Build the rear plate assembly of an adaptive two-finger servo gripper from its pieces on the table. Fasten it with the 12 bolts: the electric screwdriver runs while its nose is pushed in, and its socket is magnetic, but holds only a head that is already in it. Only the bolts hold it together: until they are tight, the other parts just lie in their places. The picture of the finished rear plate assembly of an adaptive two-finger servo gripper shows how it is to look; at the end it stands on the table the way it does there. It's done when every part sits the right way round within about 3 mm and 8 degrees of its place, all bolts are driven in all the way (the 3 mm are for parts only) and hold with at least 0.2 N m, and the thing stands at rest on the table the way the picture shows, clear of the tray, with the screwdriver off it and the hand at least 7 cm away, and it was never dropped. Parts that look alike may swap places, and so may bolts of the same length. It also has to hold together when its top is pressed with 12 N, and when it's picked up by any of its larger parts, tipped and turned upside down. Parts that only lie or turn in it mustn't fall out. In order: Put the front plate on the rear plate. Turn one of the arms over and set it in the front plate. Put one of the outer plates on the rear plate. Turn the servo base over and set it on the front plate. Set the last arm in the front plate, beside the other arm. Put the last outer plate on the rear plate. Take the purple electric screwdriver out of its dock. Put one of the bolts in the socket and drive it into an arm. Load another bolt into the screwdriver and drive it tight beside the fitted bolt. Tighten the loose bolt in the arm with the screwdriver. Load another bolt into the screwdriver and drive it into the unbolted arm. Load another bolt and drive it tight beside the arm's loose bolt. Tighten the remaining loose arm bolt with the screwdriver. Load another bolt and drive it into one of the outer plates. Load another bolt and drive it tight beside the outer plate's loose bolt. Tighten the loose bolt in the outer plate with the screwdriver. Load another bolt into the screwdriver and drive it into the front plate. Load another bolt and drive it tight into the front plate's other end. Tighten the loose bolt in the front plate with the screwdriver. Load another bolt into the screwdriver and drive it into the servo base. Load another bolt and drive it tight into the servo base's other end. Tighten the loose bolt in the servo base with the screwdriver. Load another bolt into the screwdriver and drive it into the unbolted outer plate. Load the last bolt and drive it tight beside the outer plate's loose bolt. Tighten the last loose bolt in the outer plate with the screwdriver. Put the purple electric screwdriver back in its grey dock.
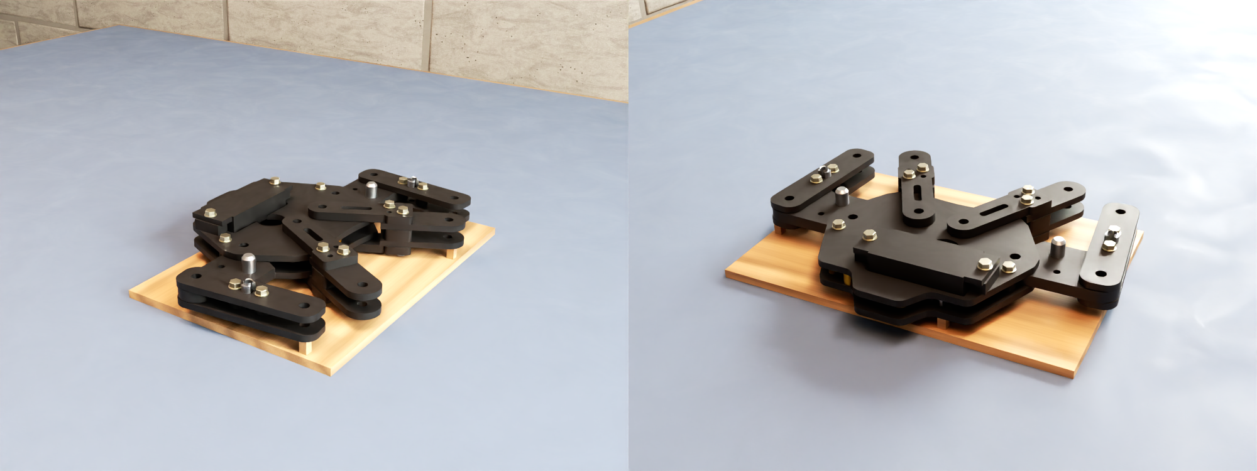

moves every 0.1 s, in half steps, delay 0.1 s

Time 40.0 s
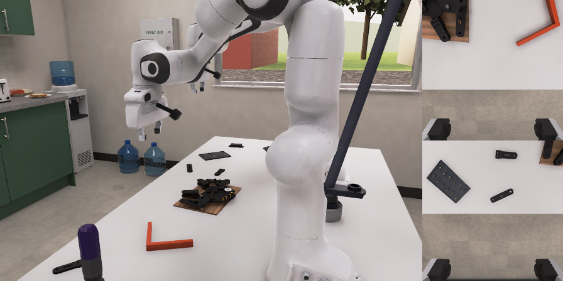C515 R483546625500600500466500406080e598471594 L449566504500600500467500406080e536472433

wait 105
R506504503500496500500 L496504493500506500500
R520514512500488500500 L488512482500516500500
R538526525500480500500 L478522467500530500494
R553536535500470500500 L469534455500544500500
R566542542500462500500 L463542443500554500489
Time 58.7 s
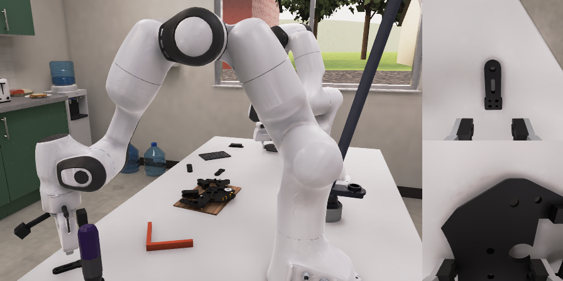C515 R581631689500600500600500509067e585485630 L406621434499600500449500586036e493493425

R500474500
R500486500
hold
hold
hold
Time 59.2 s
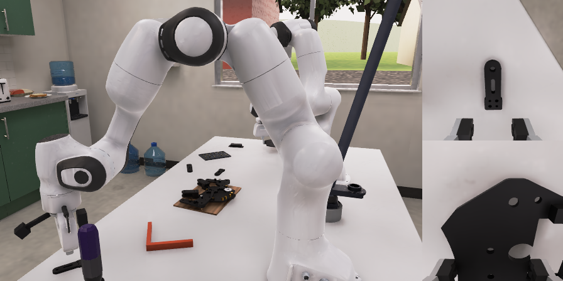C515 R581626689500600500600500509067e587482626 L406621434499600500449500586036e493493425

hold
hold
hold
R500498500
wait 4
R500498500
R499484498
R494466494
R474458480500502500500
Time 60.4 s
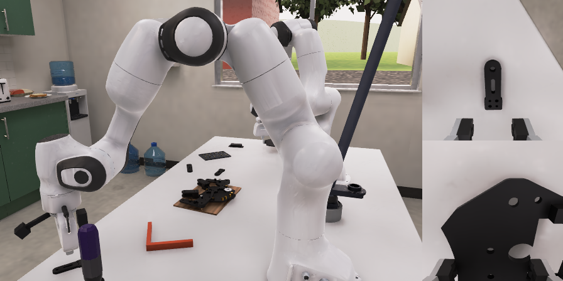C515 R581624689500600500600500509067e588481624 L406621434499600500449500586036e493493425

R449464464500506500500
R427474453500508500500
R416484445500508500500 L500500500
R409492440500508500500
R410496437498508501500
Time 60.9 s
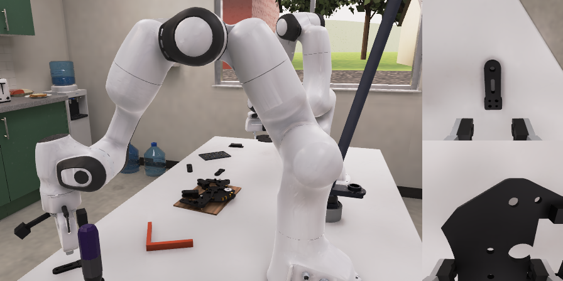C515 R566616679500600501600500503067e593476614 L406621434499600500449500586036e493493425

R409496435498508501500
R409496435500508500500
R413496431500508500500
R421496424498508501500
R429496418499508503500
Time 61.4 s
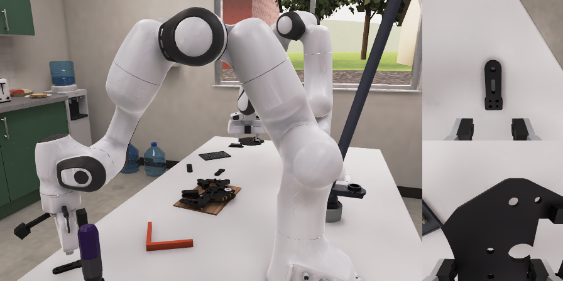C515 R542615661501600500600499494067e589475608 L406621434499600500449500586036e493493425

R437500411499508503500
R446502404498508501500
R455502399500506500500
R460500399500506500500
R462500398498506501500
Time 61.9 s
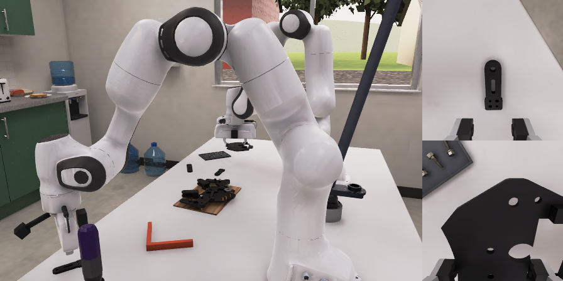C515 R526615637500600501599500486067e586475602 L406621434499600500449500586036e493493425

R463498397498506501500
R467500395498506501500
R467500395498506501500
R464500394500508500500
R466498394500508500500
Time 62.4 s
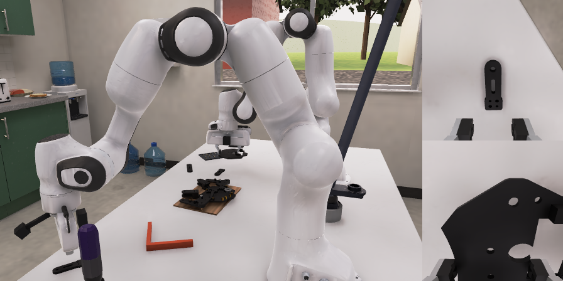C515 R516615609500600500598500479067e584475595 L406621434499600500449500586036e493493425

R469496394498508501500
R471496395498508501500
R473498394500508500500
R475500393500508500500
R475502393498508501500e481512460
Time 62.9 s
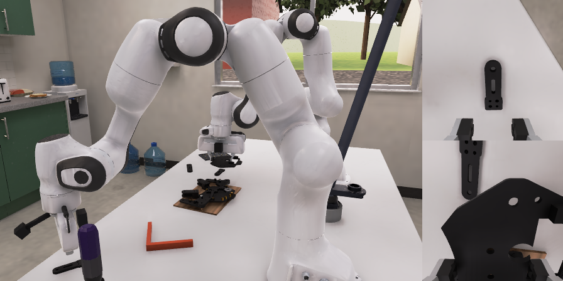C515 R508615580500600501596500470067e580476587 L406621434499600500449500586036e493493425

R478502391498510501500
R480502390500510500500
R483504400500508500500
R484506415498506501500
R488506434498506501500
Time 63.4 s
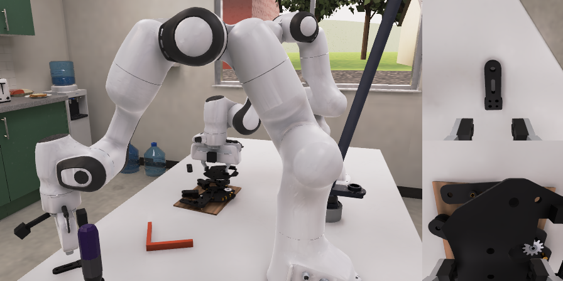C515 R502616551501600501592500462067e575480577 L406621434499600500449500586036e493493425

R492508450498504501500
R495510469498504501500
R496512480
R497512490
R500512496
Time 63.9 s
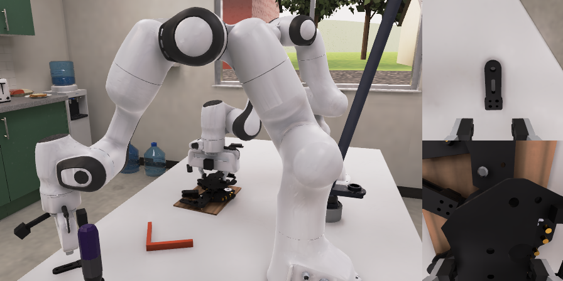C515 R500618539500600500591500458067e571483572 L406621434499600500449500586036e493493425

R500506500
hold
hold
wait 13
R500504500
R497516499
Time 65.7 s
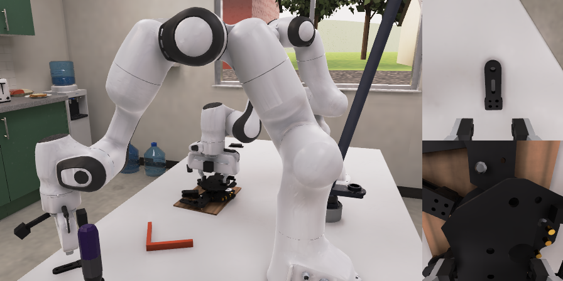C515 R500620538500600500591500458067e570484571 L406621434499600500449500586036e493493425

R496526500
R496528500
R498524501
R500518500
R500514500
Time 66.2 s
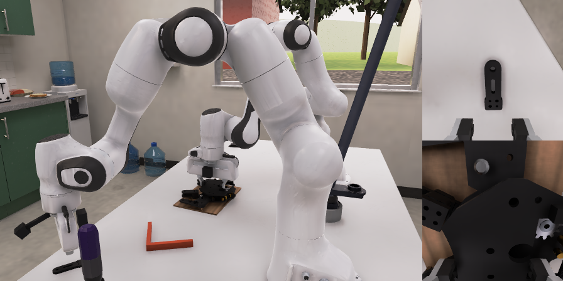C515 R499625538500600500591500458067e566487569 L406621434499600500449500586036e493493425

R499508498
R500506500
R500506500
hold
hold
